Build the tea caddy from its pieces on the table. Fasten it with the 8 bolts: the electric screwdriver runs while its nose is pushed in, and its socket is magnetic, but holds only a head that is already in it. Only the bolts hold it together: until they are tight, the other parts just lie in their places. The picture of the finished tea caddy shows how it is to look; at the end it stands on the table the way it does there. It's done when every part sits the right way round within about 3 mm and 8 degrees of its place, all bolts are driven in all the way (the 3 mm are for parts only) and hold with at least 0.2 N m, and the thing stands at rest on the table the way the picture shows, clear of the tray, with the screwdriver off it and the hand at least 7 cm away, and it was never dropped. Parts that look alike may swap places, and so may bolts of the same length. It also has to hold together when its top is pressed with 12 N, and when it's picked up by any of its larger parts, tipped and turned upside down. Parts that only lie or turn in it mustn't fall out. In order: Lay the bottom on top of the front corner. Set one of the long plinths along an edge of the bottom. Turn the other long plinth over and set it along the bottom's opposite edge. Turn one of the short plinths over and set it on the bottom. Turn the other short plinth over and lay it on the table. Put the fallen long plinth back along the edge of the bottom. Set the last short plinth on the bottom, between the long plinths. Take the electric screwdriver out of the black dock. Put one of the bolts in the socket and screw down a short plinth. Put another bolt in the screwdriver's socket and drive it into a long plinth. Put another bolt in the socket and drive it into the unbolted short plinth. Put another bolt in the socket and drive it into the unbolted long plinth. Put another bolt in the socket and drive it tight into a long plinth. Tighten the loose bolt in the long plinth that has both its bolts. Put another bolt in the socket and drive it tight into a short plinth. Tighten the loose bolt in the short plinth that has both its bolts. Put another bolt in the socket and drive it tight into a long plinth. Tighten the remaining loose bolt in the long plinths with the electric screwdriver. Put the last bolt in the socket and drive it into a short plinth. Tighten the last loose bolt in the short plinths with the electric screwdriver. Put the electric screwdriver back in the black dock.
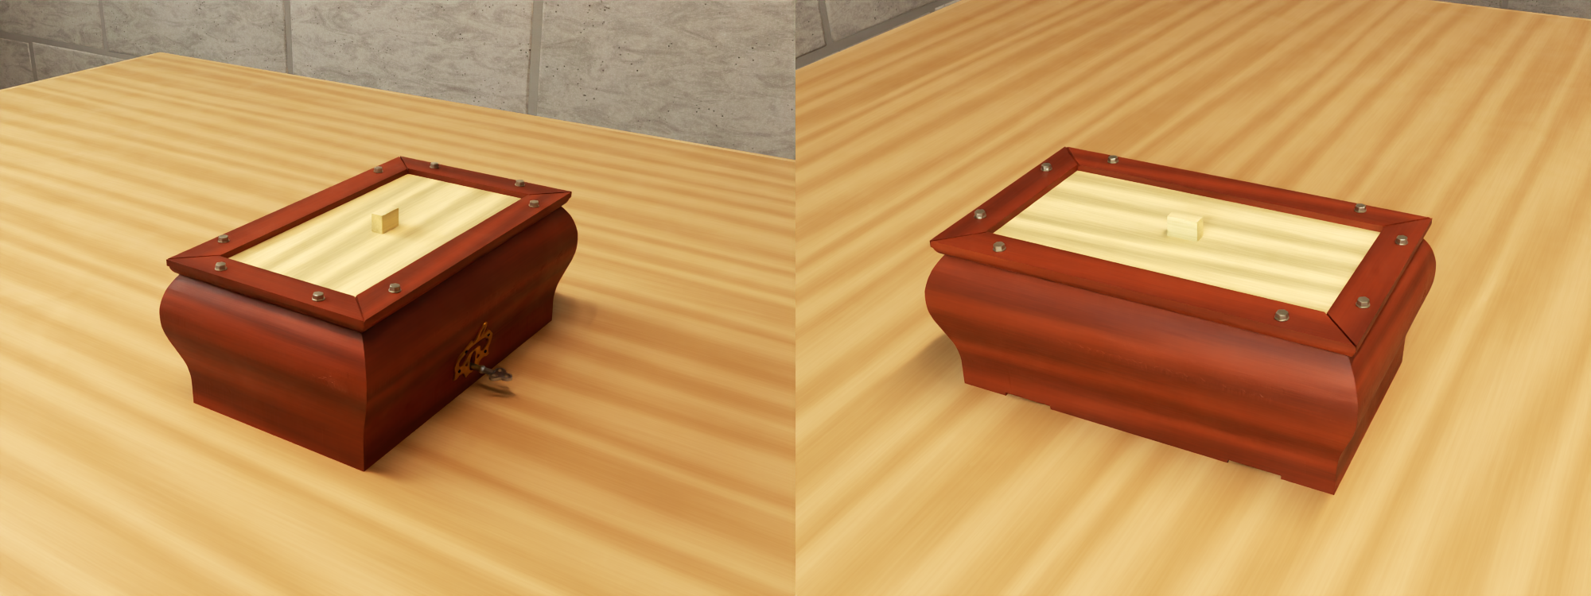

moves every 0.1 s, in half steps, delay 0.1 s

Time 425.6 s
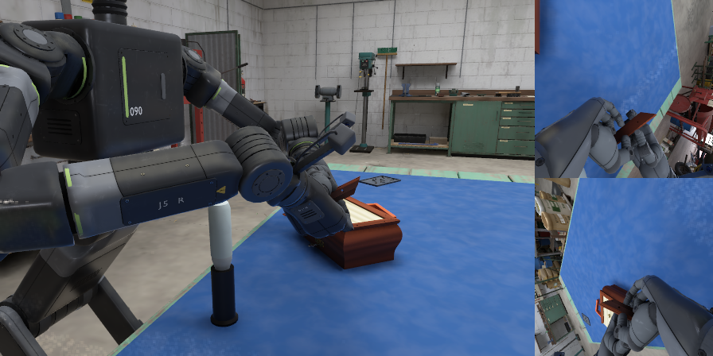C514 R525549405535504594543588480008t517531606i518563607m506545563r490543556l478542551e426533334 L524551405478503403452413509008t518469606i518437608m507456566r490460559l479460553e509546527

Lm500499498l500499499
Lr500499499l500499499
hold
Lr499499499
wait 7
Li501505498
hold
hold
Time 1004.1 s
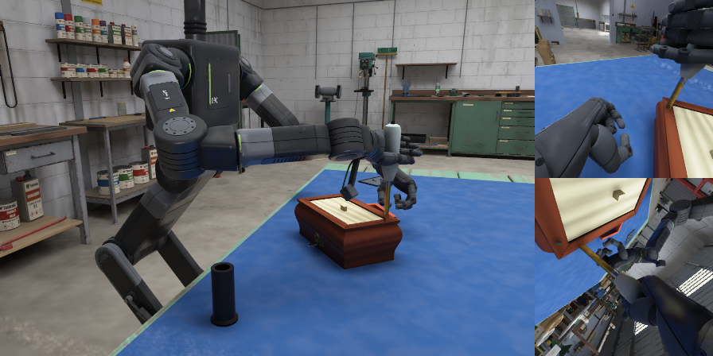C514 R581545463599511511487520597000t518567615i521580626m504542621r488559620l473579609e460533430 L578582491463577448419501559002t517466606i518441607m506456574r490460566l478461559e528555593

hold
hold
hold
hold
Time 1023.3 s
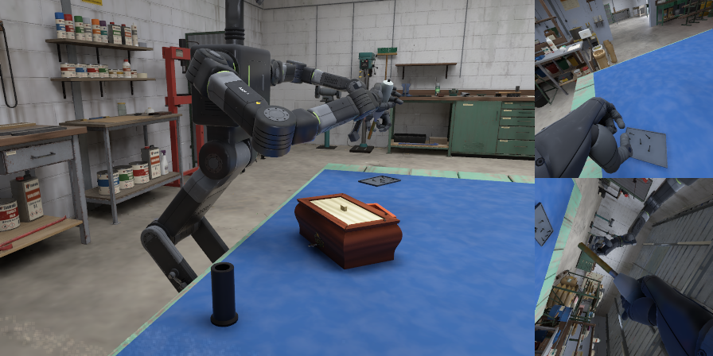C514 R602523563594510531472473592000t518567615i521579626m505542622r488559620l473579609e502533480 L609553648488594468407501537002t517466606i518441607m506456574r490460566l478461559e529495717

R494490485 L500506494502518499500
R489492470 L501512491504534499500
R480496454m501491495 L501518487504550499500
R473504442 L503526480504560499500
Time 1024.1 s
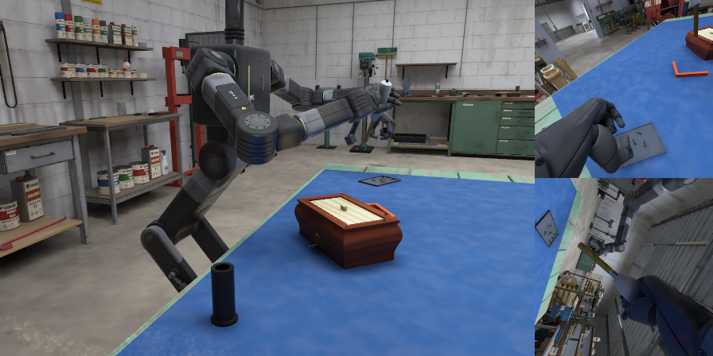C514 R596523549594510532471472592000t518567615i521579626m505542622r488559620l473579609e491537475 L609562643474595483445500583005t517467606i518439607m506456574r490460566l478461559e542529701

L499540481503564497500
L499544481502564495500
L499548481502564495500
L497550482502562495500
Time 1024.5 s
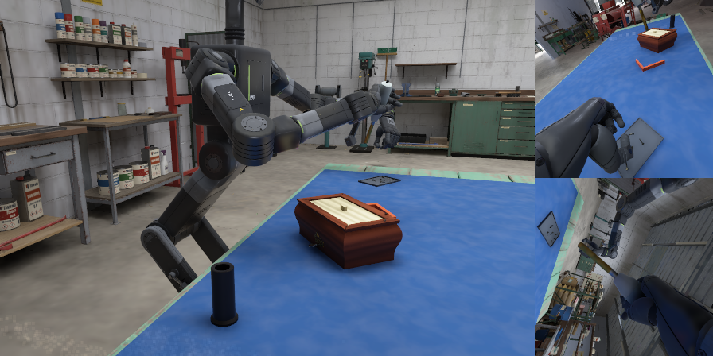C514 R596524548594510532472473592000t518567615i521579626m505542622r488559620l473579609e490537474 L609571640472596497487500599005t517467606i518439607m506456574r490460566l478461559e553534687

L497552480502562495500
L498554479502564495500
L498556479500562496500
L497556480500560494500
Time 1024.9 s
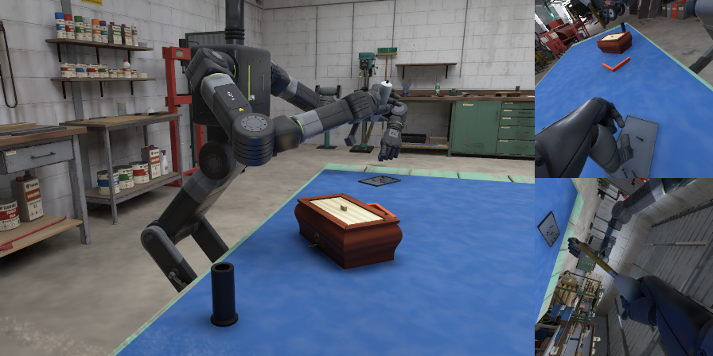C514 R596523548594510532472473592000t518567615i521579626m505542622r488559620l473579609e490537474 L609583637476597509531499595005t517467606i518439607m506456574r490460566l478461559e562535672

L495554482500556494500
R496496500 L497540486500544496500
L497526493499530498500
L497510497499516498500
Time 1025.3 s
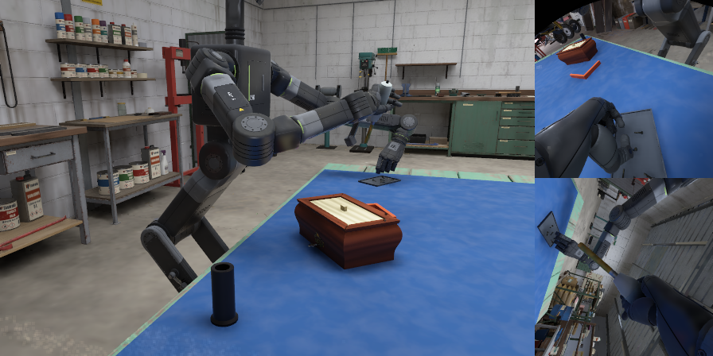C514 R596523548594510532472472592000t518567615i521579626m505542622r488559620l473579609e490537474 L609593635483597516562498578005t517467606i518439607m506456574r490460566l478461559e566535661

L497502499
hold
hold
hold
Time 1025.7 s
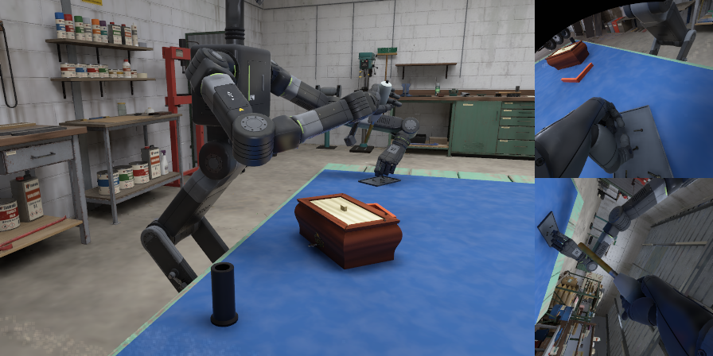C514 R596523548594510532472472592000t518567615i521579626m505542622r488559620l473579609e490537474 L609594635484597516566498576005t517467606i518439607m506456574r490460566l478461559e566535660

hold
Ri499495500
hold
hold
hold
hold
hold
hold
Ri501494500
hold
hold
Ri500495500
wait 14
L496498501
L495498504
L491500505
L490502506
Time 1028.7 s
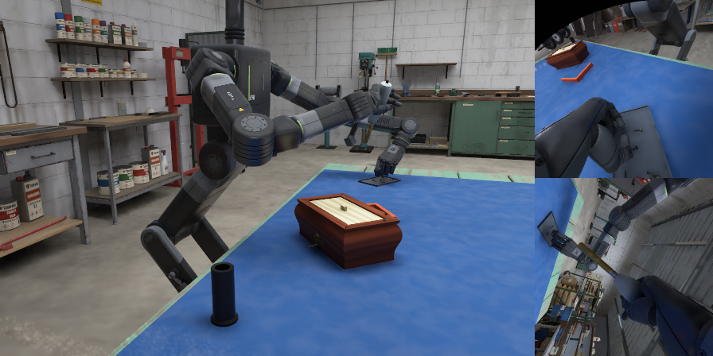C514 R596523548594510532472472592000t518567615i521579626m505542622r488559620l473579609e490537474 L609595635484597517565498576005t517467606i518439607m506456574r490460566l478461559e565536661

L490506506
L490506506
L490506506
L490504508502498499500
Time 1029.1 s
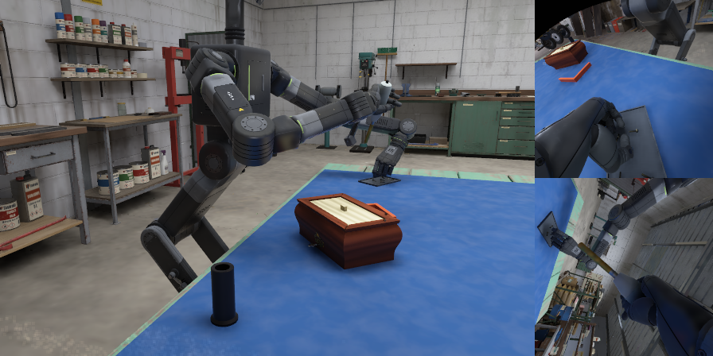C514 R596523548594510532472472592000t518567615i521579626m505542622r488559620l473579609e490537474 L607596637484597517565498576005t517467606i518439607m506456574r490460566l478461559e564537664

L490504508
L490504508
L490504506
L490504506
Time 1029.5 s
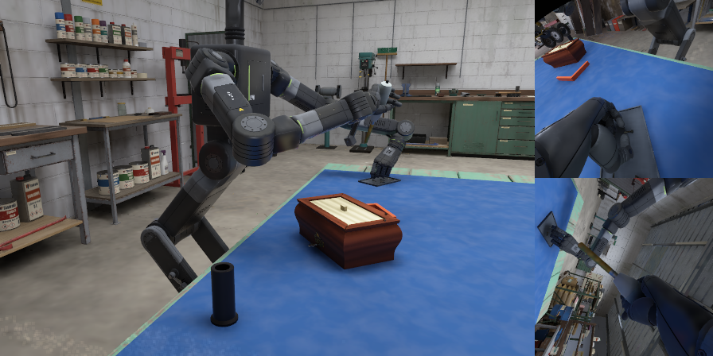C514 R596523548594510532472472592000t518567615i521579626m505542622r488559620l473579609e490537474 L605598638485597517565497576005t517467606i518439607m506456574r490460566l478461559e563538666

L491504505
L493504505
L496506501
L498510501
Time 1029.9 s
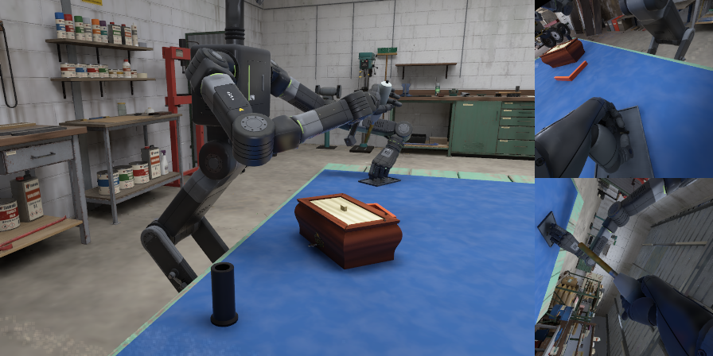C514 R596523548594510532472472592000t518567615i521579626m505542622r488559620l473579609e490537474 L604599639484597517565497576005t517467606i518439607m506456574r490460566l478461559e562539667

L497510499
L497510499
L498508501
L497498499
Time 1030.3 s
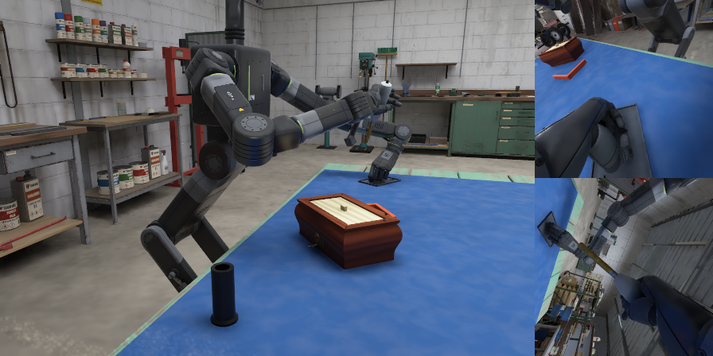C514 R596523548594510532472472592000t518567615i521579626m505542622r488559620l473579609e490537474 L604601639484597517565497576005t517467606i518440607m506456574r490460566l478461559e562539665

L498496501t500500501
Li499499502
hold
Li499499501
